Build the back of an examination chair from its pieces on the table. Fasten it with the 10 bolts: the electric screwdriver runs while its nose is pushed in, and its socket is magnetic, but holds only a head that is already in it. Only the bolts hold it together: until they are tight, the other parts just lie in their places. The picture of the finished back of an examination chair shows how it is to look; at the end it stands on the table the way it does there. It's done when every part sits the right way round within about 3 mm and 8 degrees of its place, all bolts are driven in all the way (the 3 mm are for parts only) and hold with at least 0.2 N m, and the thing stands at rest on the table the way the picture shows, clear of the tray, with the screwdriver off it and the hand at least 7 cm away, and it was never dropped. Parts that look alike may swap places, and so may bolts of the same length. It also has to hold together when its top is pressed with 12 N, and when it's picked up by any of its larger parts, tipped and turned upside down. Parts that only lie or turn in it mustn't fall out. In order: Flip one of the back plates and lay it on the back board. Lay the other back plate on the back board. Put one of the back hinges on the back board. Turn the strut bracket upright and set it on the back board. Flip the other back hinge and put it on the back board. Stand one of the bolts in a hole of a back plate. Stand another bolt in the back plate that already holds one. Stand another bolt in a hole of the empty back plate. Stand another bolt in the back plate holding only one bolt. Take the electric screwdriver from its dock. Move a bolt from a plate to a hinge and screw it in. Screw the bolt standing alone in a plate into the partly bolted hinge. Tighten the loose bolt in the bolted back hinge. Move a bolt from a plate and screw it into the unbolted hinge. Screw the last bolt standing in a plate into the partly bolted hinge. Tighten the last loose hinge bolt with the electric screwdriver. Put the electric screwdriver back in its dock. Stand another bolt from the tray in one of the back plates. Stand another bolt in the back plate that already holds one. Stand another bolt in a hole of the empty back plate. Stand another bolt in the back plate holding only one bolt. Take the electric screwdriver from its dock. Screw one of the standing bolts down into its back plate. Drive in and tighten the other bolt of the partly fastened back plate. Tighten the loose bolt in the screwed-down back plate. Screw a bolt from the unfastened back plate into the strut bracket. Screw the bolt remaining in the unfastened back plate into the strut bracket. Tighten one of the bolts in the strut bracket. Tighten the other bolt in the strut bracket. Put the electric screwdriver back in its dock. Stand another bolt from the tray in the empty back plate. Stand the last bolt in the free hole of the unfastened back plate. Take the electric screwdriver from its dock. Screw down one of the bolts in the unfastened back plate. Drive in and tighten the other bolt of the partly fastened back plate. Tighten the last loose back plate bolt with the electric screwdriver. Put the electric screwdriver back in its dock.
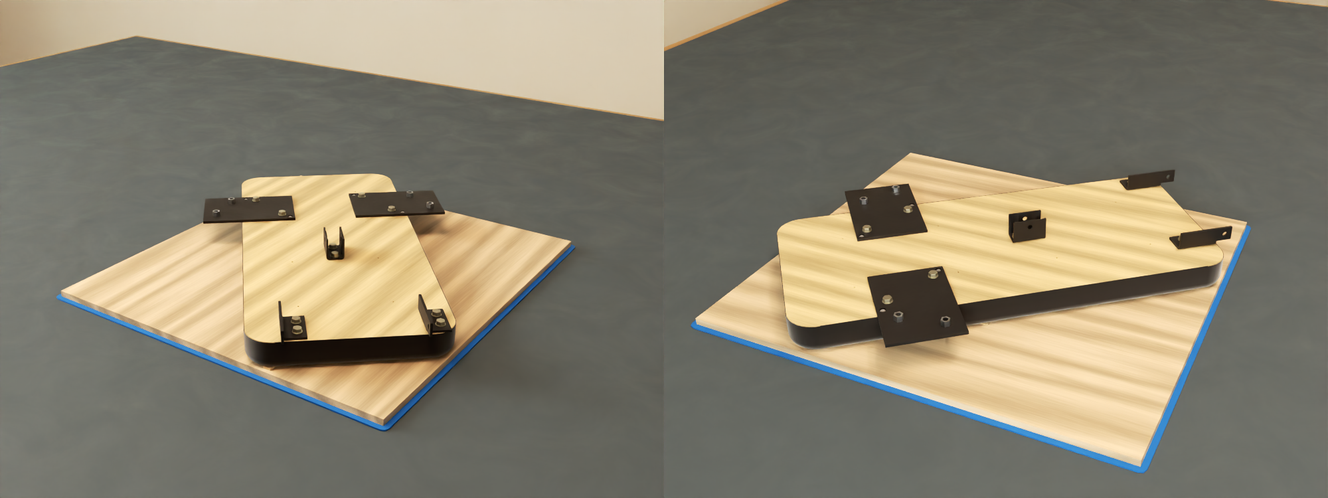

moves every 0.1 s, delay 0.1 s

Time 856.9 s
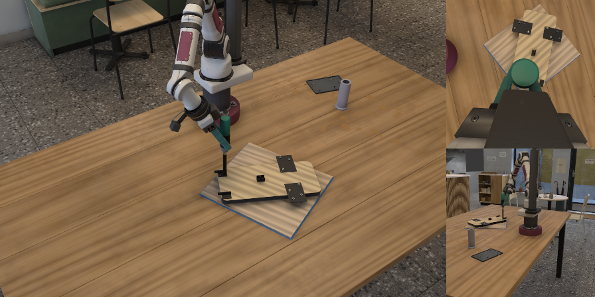C541 R502720513548587511524499403030

hold
hold
hold
hold
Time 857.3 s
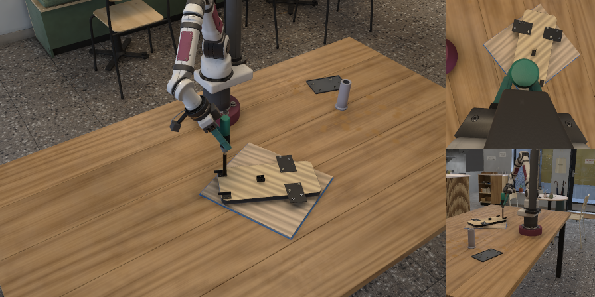C541 R502720513547587511524499403030

hold
hold
hold
hold
hold
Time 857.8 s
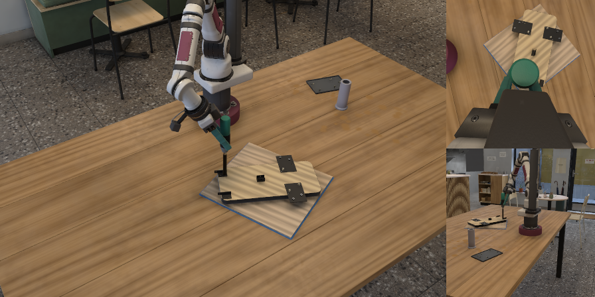C541 R502720513548587511524499403030

hold
hold
hold
hold
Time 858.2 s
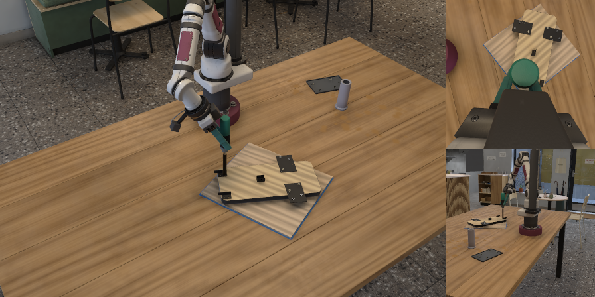C541 R502720513548587511524499403030

hold
hold
hold
hold
